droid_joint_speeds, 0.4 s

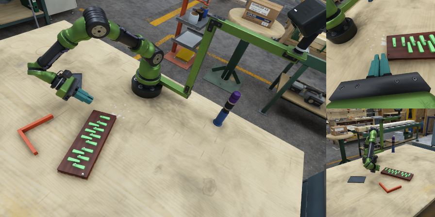R joints 17 49 -24 93 -9 121 -36, 300 -106 825, -40 71 -58, 87 49 0, 6. Camera 654 378 1460, -62 -24 -74, -53 83 18

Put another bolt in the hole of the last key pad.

[0.12, 0.09, 0.04, 0.52, 0.72, 0.33, -0.03, 1.00]
